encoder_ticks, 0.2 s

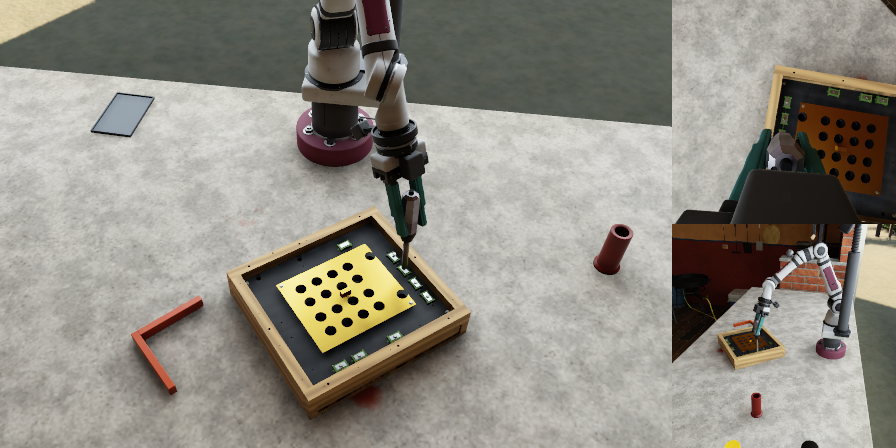R joints -21 18 113 7 36 -46, 390 184 175, 24 25 -94, 70 -72 -1, 29. Camera 1135 169 966, -67 -10 -73, -15 99 0
1813,2258,3330,2124,2463,1526,29

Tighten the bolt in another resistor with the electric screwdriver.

1815,2262,3327,2126,2467,1520,0
